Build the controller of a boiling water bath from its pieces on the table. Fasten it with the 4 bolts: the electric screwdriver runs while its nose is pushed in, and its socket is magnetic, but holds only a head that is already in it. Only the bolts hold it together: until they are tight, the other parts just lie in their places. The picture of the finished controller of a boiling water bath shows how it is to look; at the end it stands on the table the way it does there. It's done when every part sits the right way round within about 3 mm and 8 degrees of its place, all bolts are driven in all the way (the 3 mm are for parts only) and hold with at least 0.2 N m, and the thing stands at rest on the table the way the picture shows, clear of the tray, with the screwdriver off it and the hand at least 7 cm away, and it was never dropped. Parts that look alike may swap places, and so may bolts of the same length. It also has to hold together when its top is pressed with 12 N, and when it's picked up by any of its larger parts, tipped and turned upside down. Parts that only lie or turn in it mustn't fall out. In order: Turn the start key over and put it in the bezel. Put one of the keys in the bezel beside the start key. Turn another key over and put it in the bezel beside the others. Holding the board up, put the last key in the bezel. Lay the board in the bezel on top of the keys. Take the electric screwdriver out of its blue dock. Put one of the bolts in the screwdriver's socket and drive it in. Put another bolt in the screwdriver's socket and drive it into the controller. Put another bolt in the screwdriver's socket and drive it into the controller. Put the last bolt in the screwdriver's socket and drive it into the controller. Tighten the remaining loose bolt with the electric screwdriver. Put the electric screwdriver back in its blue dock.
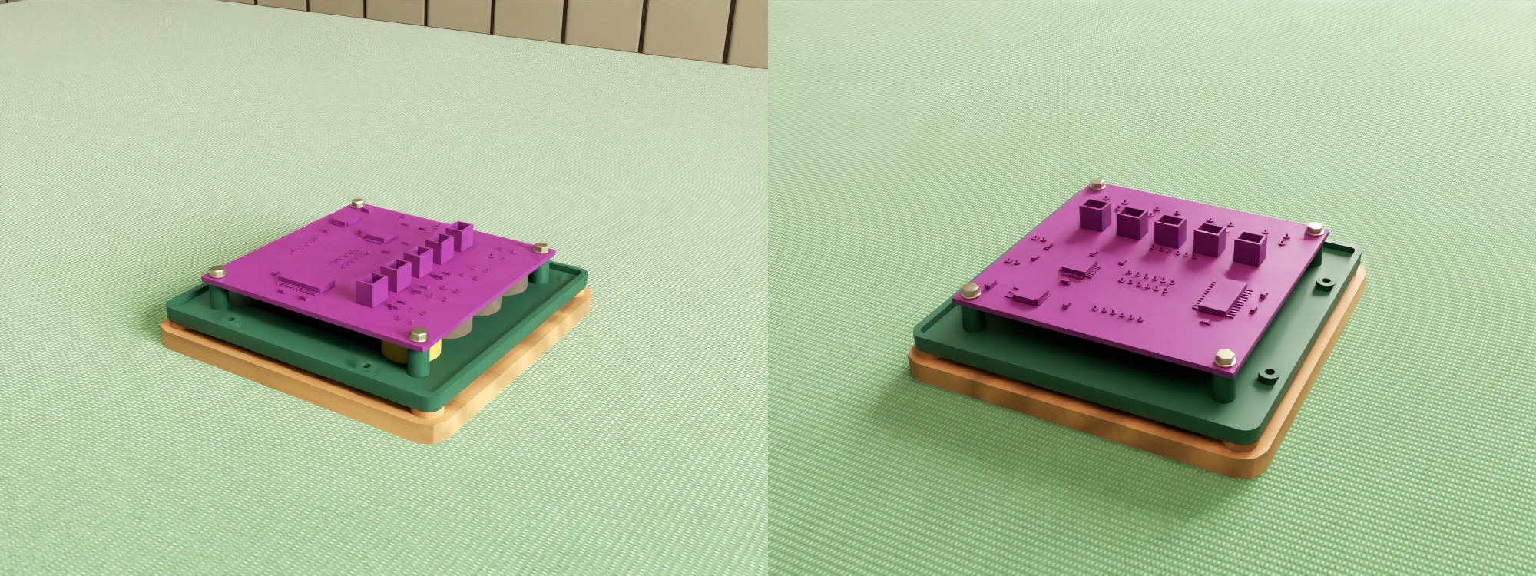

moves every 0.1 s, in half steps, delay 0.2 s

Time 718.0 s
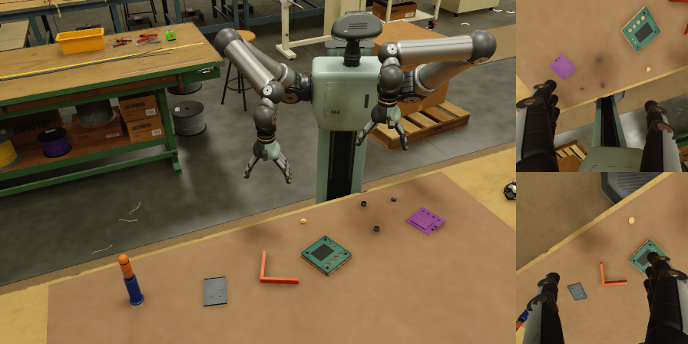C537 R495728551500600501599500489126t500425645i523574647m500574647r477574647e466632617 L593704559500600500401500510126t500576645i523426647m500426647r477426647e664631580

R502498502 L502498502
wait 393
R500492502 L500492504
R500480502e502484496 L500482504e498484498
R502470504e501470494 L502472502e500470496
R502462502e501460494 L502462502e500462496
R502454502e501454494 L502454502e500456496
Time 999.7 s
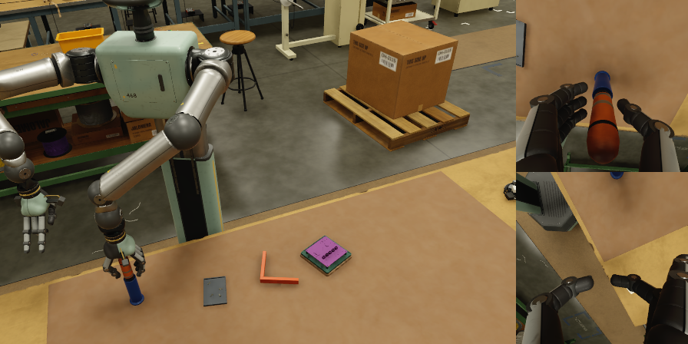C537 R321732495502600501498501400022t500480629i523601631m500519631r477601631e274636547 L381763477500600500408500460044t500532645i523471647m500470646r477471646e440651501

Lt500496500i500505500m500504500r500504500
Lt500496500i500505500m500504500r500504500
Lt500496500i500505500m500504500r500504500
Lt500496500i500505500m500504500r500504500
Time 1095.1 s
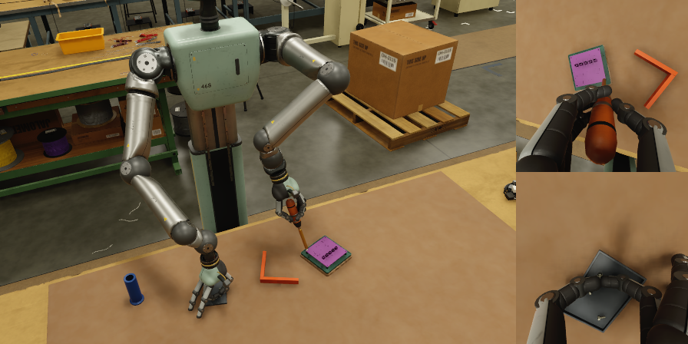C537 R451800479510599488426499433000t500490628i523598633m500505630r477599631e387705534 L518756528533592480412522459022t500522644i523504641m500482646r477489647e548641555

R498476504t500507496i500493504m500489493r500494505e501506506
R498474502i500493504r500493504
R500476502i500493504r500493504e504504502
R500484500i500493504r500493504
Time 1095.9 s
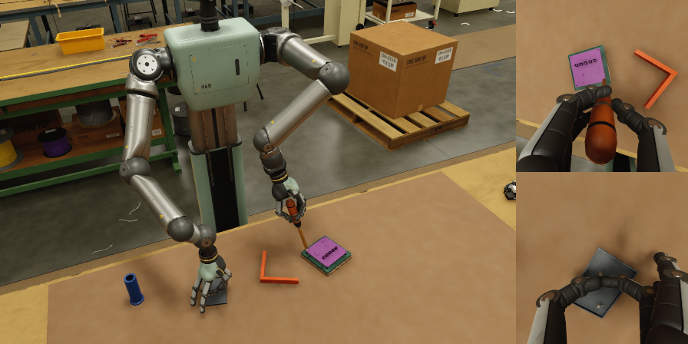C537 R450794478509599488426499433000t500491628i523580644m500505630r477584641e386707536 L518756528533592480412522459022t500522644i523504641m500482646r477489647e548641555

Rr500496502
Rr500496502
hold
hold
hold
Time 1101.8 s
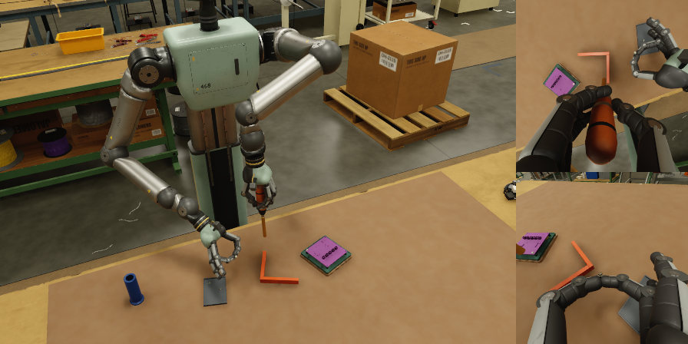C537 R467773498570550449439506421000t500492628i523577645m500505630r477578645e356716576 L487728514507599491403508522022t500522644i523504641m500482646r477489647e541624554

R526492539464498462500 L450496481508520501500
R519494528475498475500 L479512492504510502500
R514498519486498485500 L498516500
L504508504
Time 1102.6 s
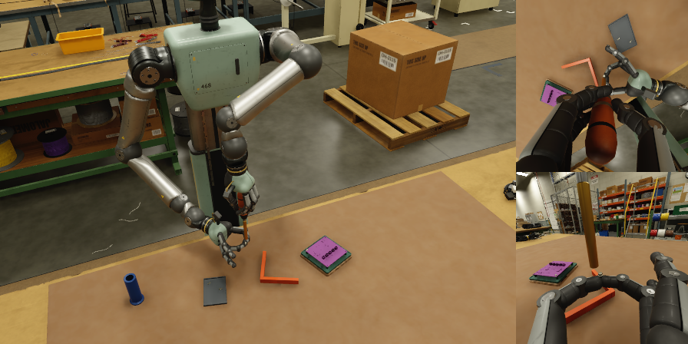C537 R474770508582506443443500418000t500492628i523577645m500505630r477578645e364721589 L474728508504600499409504542022t500522644i523504641m500482646r477489647e525624549

hold
hold
hold
Rm500488492
hold
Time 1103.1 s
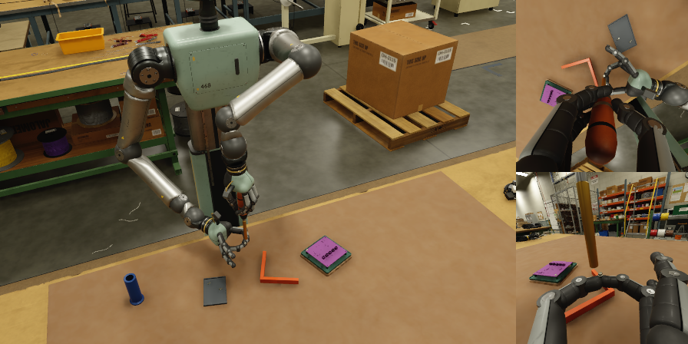C537 R474770508582506443443500418000t500492628i523577645m500505630r477578645e364721589 L474728508504600499409504542022t500522644i523504641m500482646r477489647e525624549

hold
hold
hold
hold
hold
hold
hold
Lr500517492
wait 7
L500500500
L500502496
L498506496
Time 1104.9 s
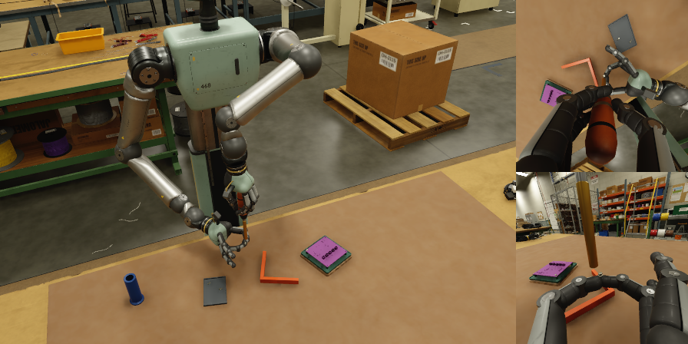C537 R474770508582506443443500418000t500492628i523577645m500505630r477578645e364721589 L474728508504600499409504542022t500522644i523504641m500482646r477489647e525624549

L498506498
L500506500
L502502502
L502502502
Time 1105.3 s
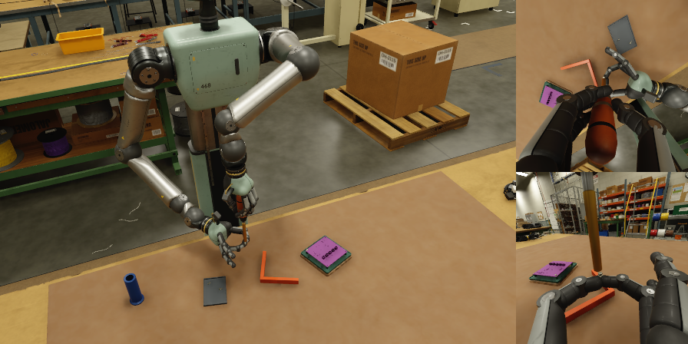C537 R474770508582506443443500418000t500492628i523577645m500505630r477578645e364721589 L473730507504600499409504542022t500522644i523504641m500482646r477489647e524626548

Rm500488491
hold
R500496502 L500498504
hold
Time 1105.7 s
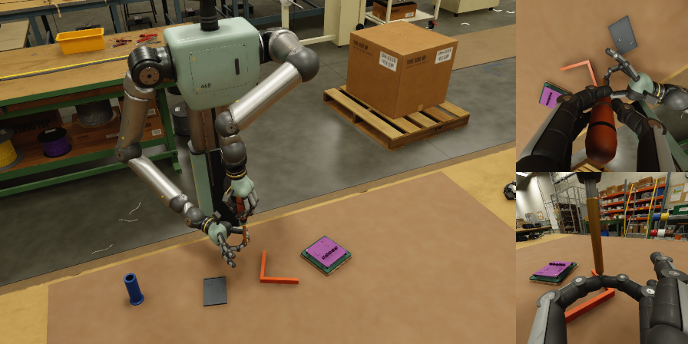C537 R474770508582506443443500418000t500492628i523577645m500505630r477578645e364721589 L473731506504600499409504542022t500522644i523504641m500482646r477489647e524626548

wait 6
L502498504
hold
L504496504
L503498506
L501498506
L498498504
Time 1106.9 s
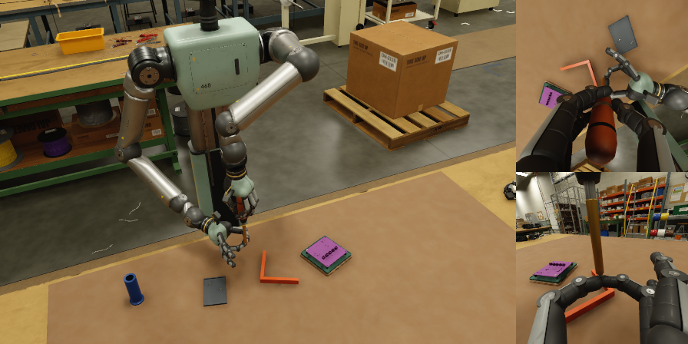C537 R474770508582506443443500418000t500492628i523577645m500505630r477578645e364721589 L474731507504600499409504542022t500522644i523504641m500482646r477489647e524626548

L496496502
L496498500
L500498498
L504498498
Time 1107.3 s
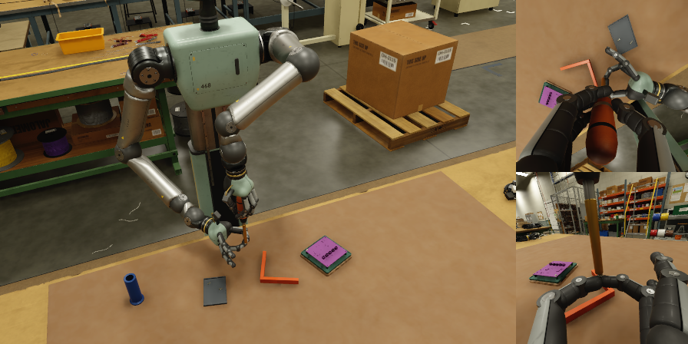C537 R474770508582506443443500418000t500492628i523577645m500505630r477578645e364721589 L473731507504600499409504542022t500522644i523504641m500482646r477489647e524626548

L506498501
L506498503
L507496505
L505496508
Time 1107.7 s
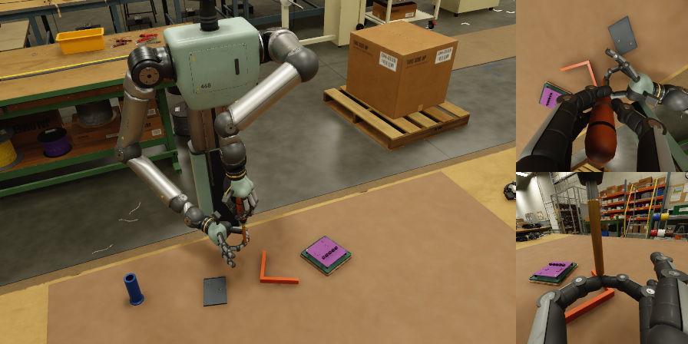C537 R474770507582506443443500418000t500492628i523577645m500505630r477578645e364721589 L473731506504600499409504542022t500522644i523504641m500482646r477489647e523627548

L501498508
Rt500505498 L496498504500494498500
L498498502500480498500
L502498500500468500500
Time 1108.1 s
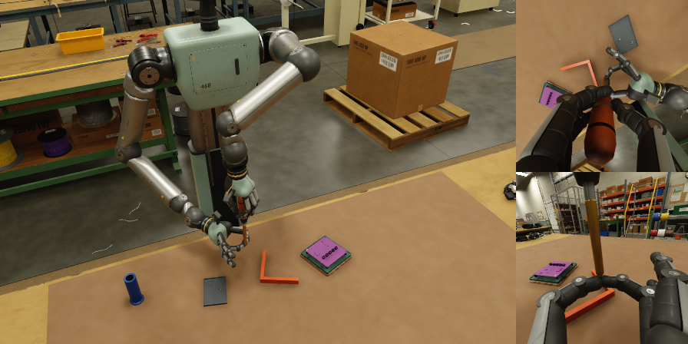C537 R474770508582506443443500418000t500492628i523577645m500505630r477578645e364721589 L474731507504600499409504542022t500522644i523504641m500482646r477489647e525626548

L504498502500462500500
L504498502500462500500
L504498504500462500500
L502496504500462500500
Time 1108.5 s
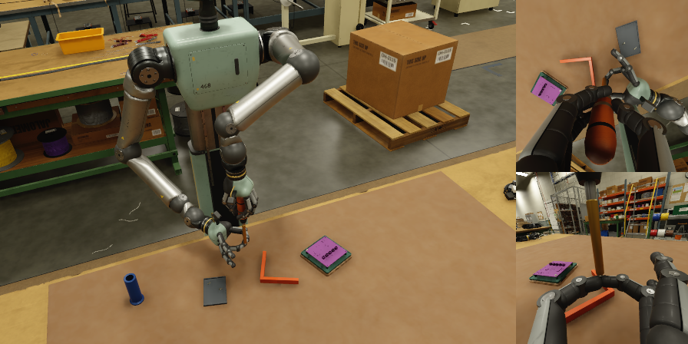C537 R474770508582506443443500418000t500492628i523577645m500505630r477578645e364721589 L474731507504600500402504522022t500522644i523504641m500482646r477489647e524628548

L502498504500462500500
L504498504500462500500
L504498504500462500500
Rm500488490 L502498504500470500500
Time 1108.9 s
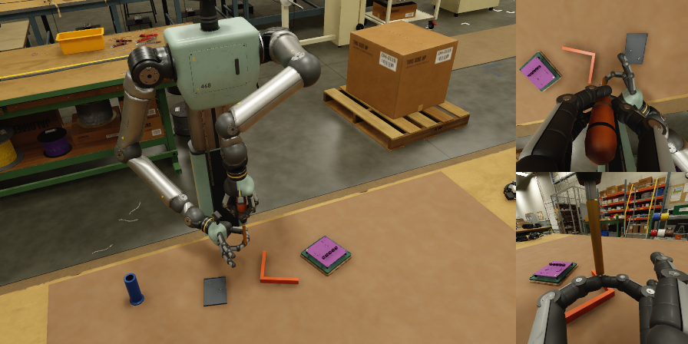C537 R474770508582506443443500418000t500492628i523577645m500505630r477578645e364721589 L474731507504600501400504496022t500522644i523504641m500482646r477489647e525631548

L500498504500496500500
L500496502500510498500
L502498502500494498500
L502498504498472500500
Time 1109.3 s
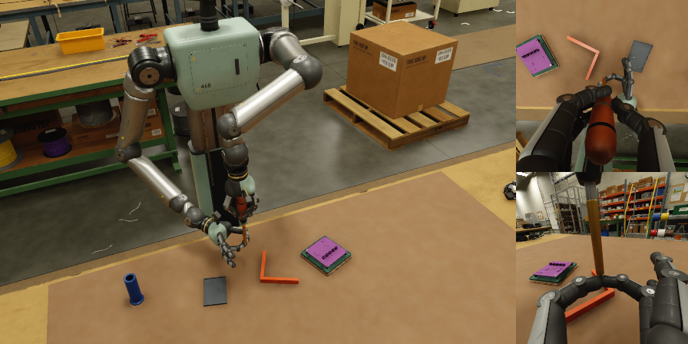C537 R474770508582506443443500418000t500492628i523577645m500505630r477578645e364721589 L475731507503600502403504475022t500522644i523504641m500482646r477489647e526632548

L503498506498462500500
L505498506500460500500
L504496504500462500500
R500500504 L502496504500462500500
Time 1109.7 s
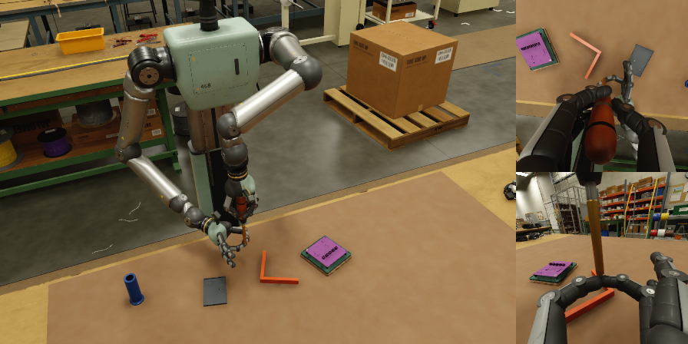C537 R474770508582506443443500418000t500492628i523577645m500505630r477578645e364721589 L475731507504600502408504460022t500522644i523504641m500482646r477489647e526633548

L502496504500462500500
L502498504500462500500
Rm500487490 L502498504500462500500
L503498506500470500500
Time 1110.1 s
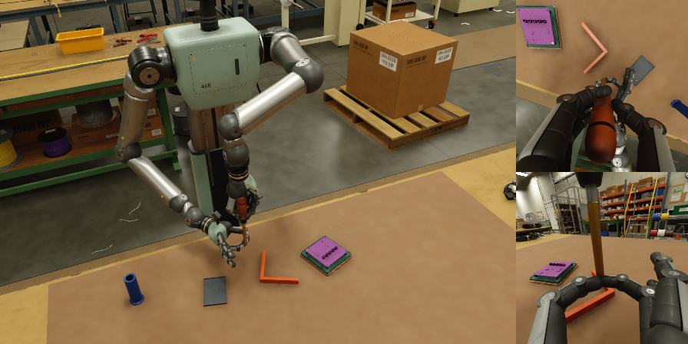C537 R474770508582506443443500418000t500492628i523577645m500505630r477578645e364721589 L475731507503600503424504436022t500522644i523504641m500482646r477489647e527636548

L502498504500496500500
L500498502500516500500
L500498502500520500500
L500498504500514500500
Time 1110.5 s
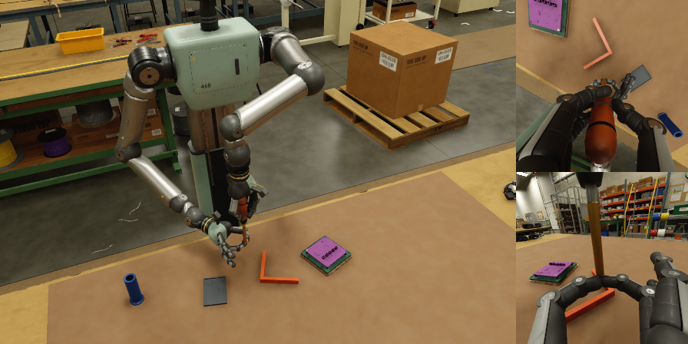C537 R474770508582506443443500418000t500492628i523577645m500505630r477578645e364721589 L476732507502600503436504423022t500522644i523504641m500482646r477489647e528637548

hold
hold
L500498504500502500500
hold
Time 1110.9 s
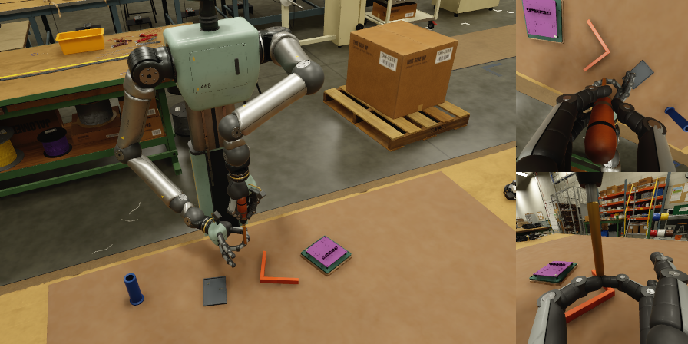C537 R474770508582506443443500418000t500492628i523577645m500505630r477578645e364721589 L476732507503600503429504430022t500522644i523504641m500482646r477489647e528637548

hold
L502498502e504516500
Rt500503499m500490492 Lt500480493
Rt500502499m500492493
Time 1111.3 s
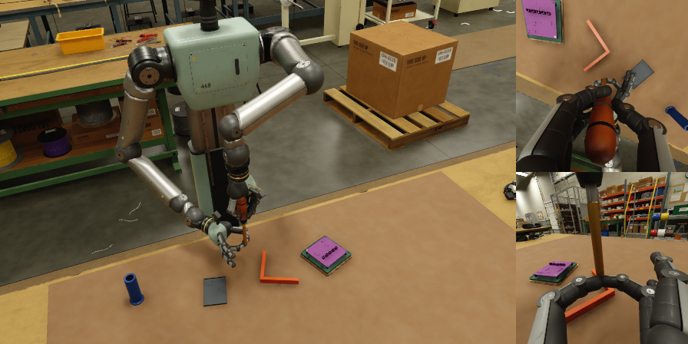C537 R474770508582506443443500418000t500492628i523577645m500505630r477578645e364721589 L475732507503600503428505430022t500522644i523504641m500482646r477489647e527637548

Rt500501500m500493494
Ri500501499m500494495r500501500
Rt500501500i500503498m500495497r500503499
Rt500502499i500505497m500499500r500505498 L500498504
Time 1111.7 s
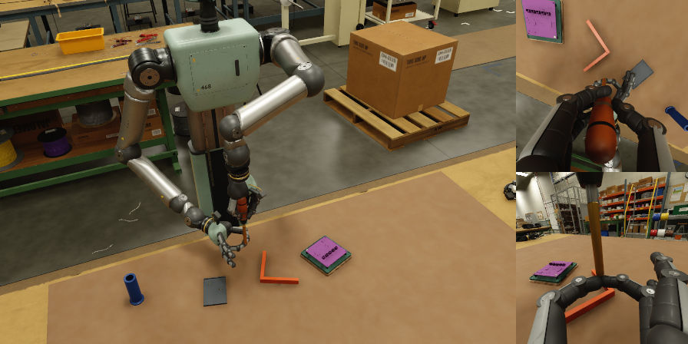C537 R474770508582506443443500418000t500491629i523577645m500504630r477578645e363722589 L476732507503600503428504430022t500522645i523504641m500482646r477489647e528639548

Rt500501499i500509496r500508496
Ri500509495r500509495
Ri500508496r500508495
Ri500506497r500506496 L502494504e500492500
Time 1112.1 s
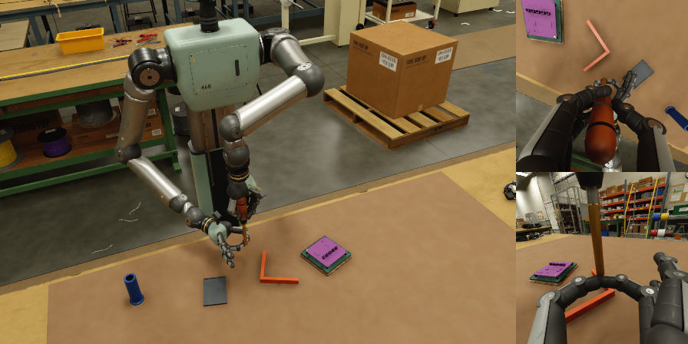C537 R474770508582506443443500418000t500491629i523583643m500504629r477583643e363722589 L475732507503600503428504430022t500522645i523504641m500482646r477489647e528639548

Ri500504498e506496495 L500492504e498484500
Ri500502499 L500488502
Ri500504497r500502499 L500488504500504500500e496478500
L500486504500516500500e494466501
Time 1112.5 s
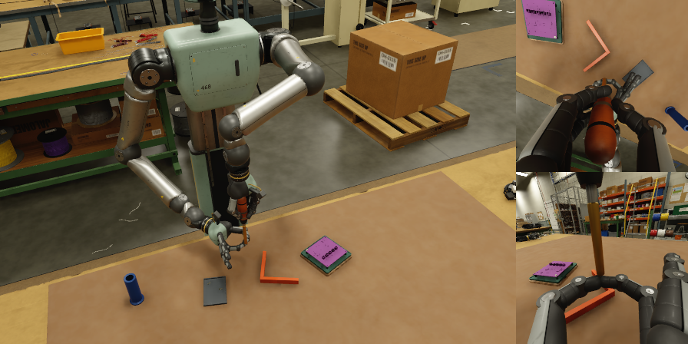C537 R474770508582506443443500418000t500491629i523592638m500504629r477591638e363722589 L476731507503600503429504430022t500522645i523504641m500482646r477489647e528637548

Ri500503497 L500482504500526500500e490456501
L499486506500534500500e484452504
L497492510500536502500
Re504498498 L502496502500494500500e502508498
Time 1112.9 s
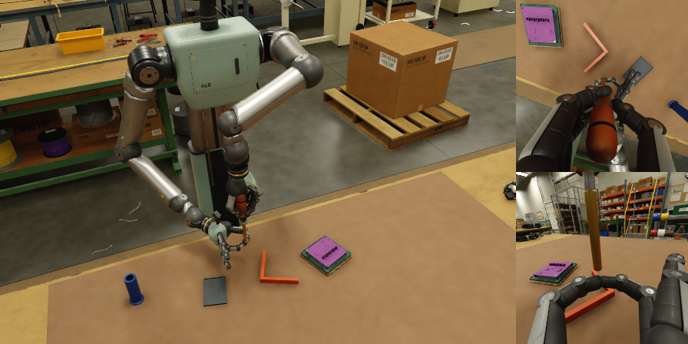C537 R474770508582506443443500418000t500491629i523594636m500504629r477593637e364721589 L475729507503600503422504438022t500522645i523504641m500483646r477489647e527630548

L504498498t500480492
hold
hold
hold
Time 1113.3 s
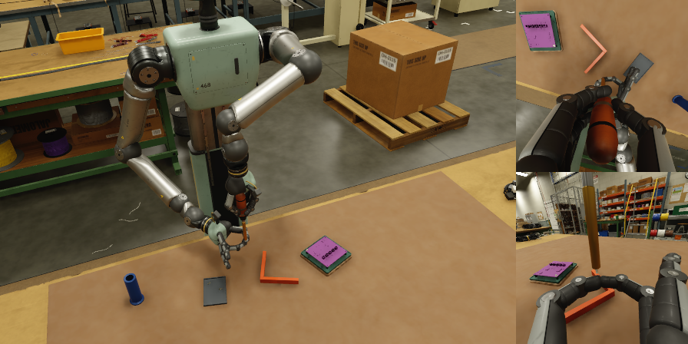C537 R474770508582506443443500418000t500491629i523592638m500504629r477593637e364721589 L475728507504600503419504442022t500522645i523504641m500483646r477489647e526629548

hold
hold
L502496504500496500500
L502496504500490500500e498490500
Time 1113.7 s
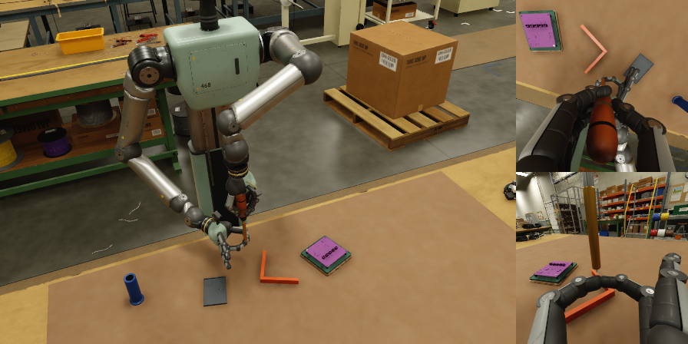C537 R474770508582506443443500418000t500491629i523592638m500504629r477593637e364721589 L475728507504600503419504442022t500522645i523504641m500483646r477489647e526629548

L502496504498484500500e496484502
L500492504498482500500
L501492506500498502500
L499492506500520502500m500515494
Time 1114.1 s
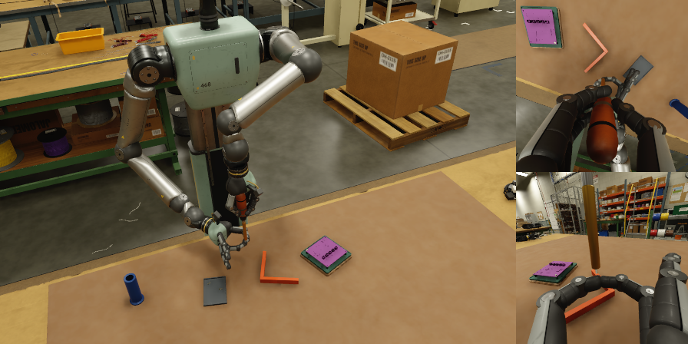C537 R474770508582506443443500418000t500491629i523592638m500504629r477593637e364721589 L475728507503600502423504436022t500522645i523504641m500483646r477489647e526627548

L497494508500532500500
L495494507500532500500
L497494506500530500500
L499496508500526500500
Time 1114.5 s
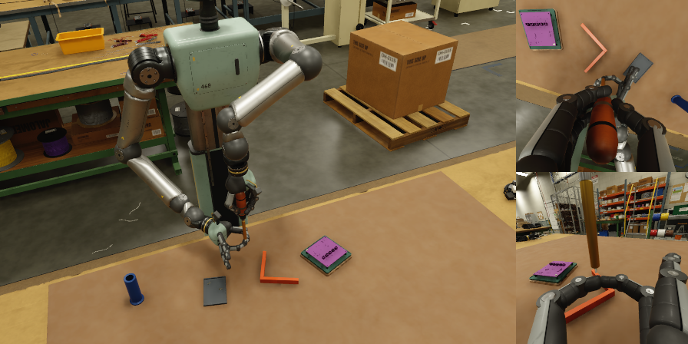C537 R474770508582506443443500418000t500491629i523592638m500504629r477593637e363721589 L475727508503600502417504444022t500522645i523504641m500482646r477489647e526625549

L501496506500518500500
L500496504500510500500
hold
L500496504498502500500
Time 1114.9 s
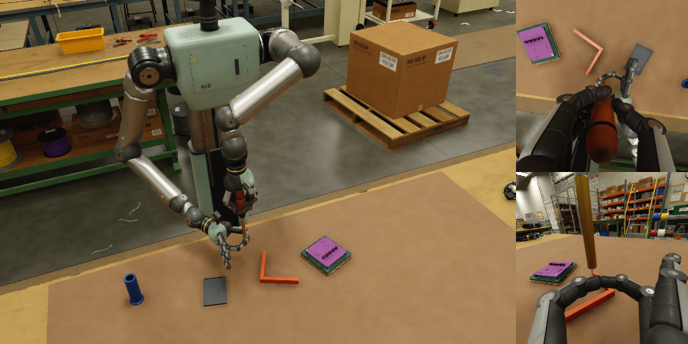C537 R474770508582506443443500418000t500491629i523592638m500504629r477593637e363721589 L474727509504600502408504461022t500522645i523504641m500482646r477489647e525624549

hold
hold
hold
hold
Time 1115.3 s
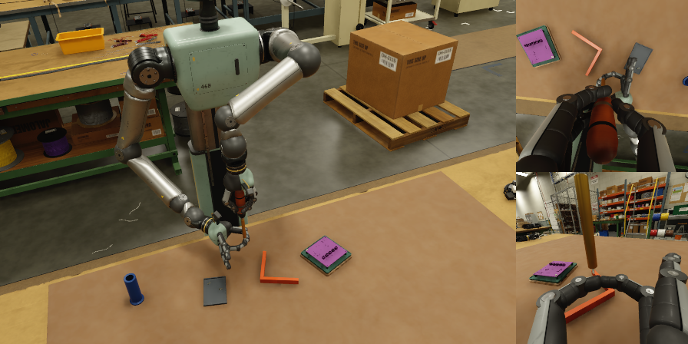C537 R474770508582506443443500418000t500491629i523592638m500504629r477593637e363721589 L474727509504600501407504463022t500522645i523504641m500482646r477489647e525623549

hold
Lt500479492
hold
hold
hold
hold
hold
hold
hold
Lr500516493
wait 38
R491498509 L508490503500498500500
R476496519i500502498 L519480506500494500500
R468496522503502506500i500506496m500501500r500501499 L543484509500484500500
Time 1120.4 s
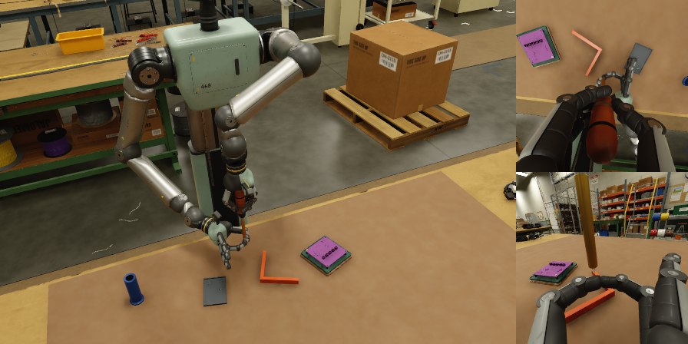C537 R474770508582506443443500418000t500491629i523592638m500504629r477593637e363721589 L474727509504600501407504463022t500522645i523504641m500482646r477489647e525623549

R470498517507504513500t500498500i500507494m500504501r500505496 L572500512500474502500e558498516
R481498506519508528500t500496500i500506495m500507501r500509493 L586512513502468502500
R490498497531516545500i500505496r500508493 L586514511502466502500
R493498493540522552500 L586516511500468500500
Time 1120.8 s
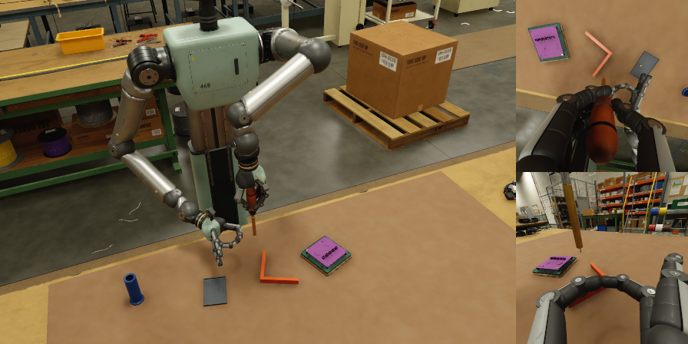C537 R467770511580515442441500419000t500491629i523594636m500506630r477596635e357719592 L485726511503600502414504450022t500522645i523504641m500482646r477489647e533622551

R493500489542526552500m500502500e527512489 L582514511500470500500t500479491
R494500485544530552500t500499500i500504497 L582512513500468500500
R494502483550536549500i500504497r500502498 L586514513500466500500
R494504481553542545500i500504497 L588514511500466500500
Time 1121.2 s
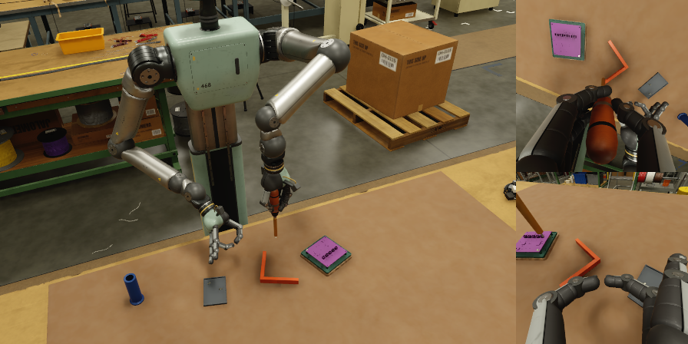C537 R465771508556558441429498430005t500488628i523597634m500511630r477598633e357718592 L503729512502600503429504430022t500522645i523504641m500482646r477489647e547624557

R495504476555550540500i500504496r500502498 L592514510500466500500
R493506475556556534500 L594512512500464500500t500480492
R491508471555566524500r500502498 L596514514500462500500
R489510469546574515500 L594516514500462500500
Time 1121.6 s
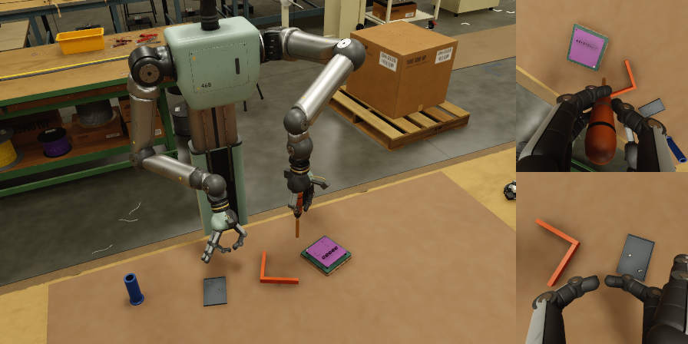C537 R463773504521587456412496452006t500487628i523600631m500511630r477597634e378725583 L520733514501600503446503416022t500522645i523504641m500482646r477489647e560627564

R487512469529580507500r500504497 L594516516500462500500
R483514470512586503500 L594514516500464498500e534510535
R483512470502588502500r500505496 L590514514500464498500
R481510470500590500500r500504496 L586514511500464500500
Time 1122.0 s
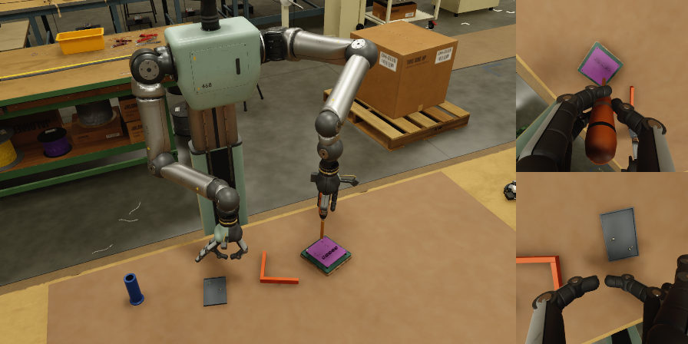C537 R459776497493599486401494510006t500487628i523602629m500511630r477597634e398724569 L545737517499600504476503403022t500522645i523504641m500482646r477489647e571631573

R483512472500588500500r500504497 L569520509500470500500
R485516473500588502500 L549526505500478500500
R487516477500586502500 L528532503500488500500
R486518481498582500500 L514536502
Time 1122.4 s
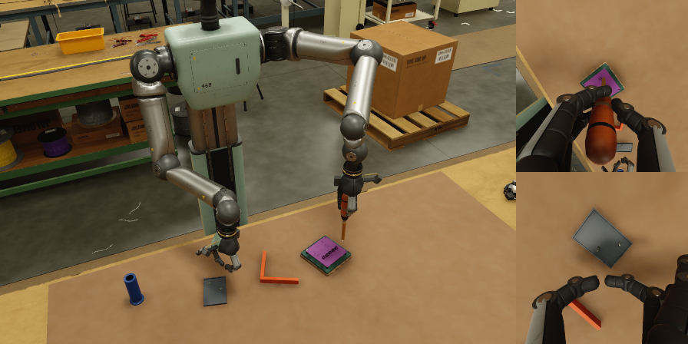C537 R456779491485599494429494571006t500487628i523602629m500511630r477601631e405721560 L562742519499600504500504400022t500522645i523504641m500482646r477489647e577634580

R486520483498566500500e552478478 L504532502498500498500
R488524483500546500500 L498524502
R491532487500524500500e555482492 L496512502
R489542491 L496502502
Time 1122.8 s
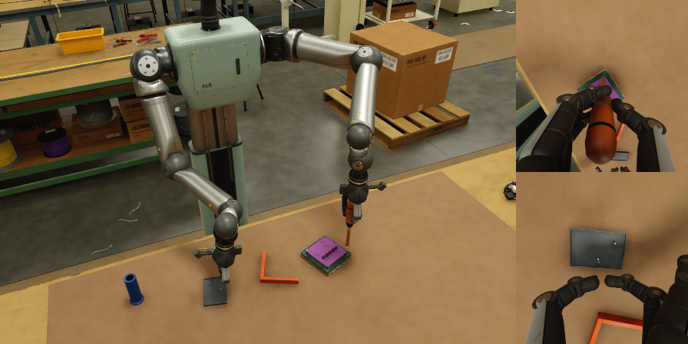C537 R453784487484599503477493597006t500487628i523602629m500511630r477603629e414717554 L565750519499600503503503400022t500522645i523504641m500482646r477489647e577639580

R492540497
R496532500
R498518502
hold
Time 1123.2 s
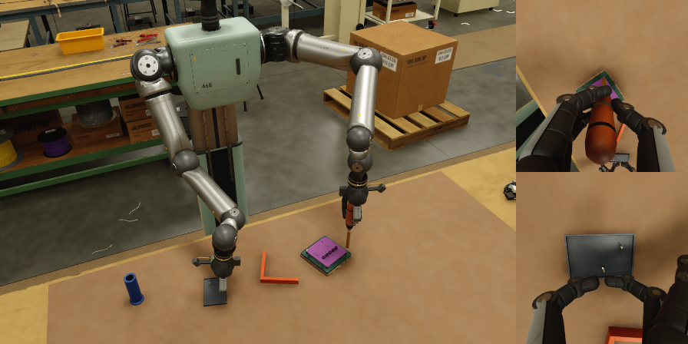C537 R452792485485599505484493598006t500487628i523602629m500511630r477603629e423715554 L565752519499600503503503400022t500522645i523504641m500482646r477489647e577640580

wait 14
Lr500517492
hold
hold
hold
hold
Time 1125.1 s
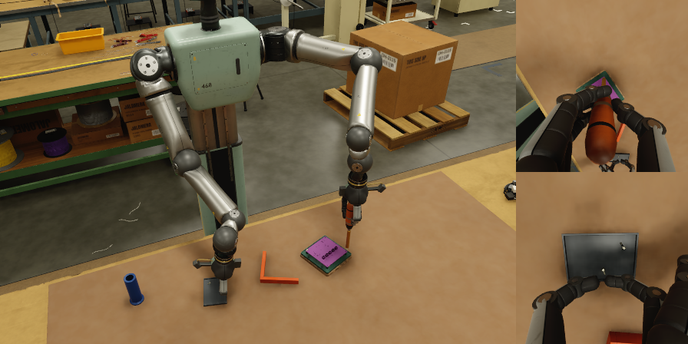C537 R452794485484599504483493598006t500487628i523602629m500511630r477603629e424714555 L565752519499600503503503400022t500522645i523504641m500482646r477489647e577640580

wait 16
L496498502
L494502501500500502500
L492506501
L494508501500500502500
L494506503
L496502502
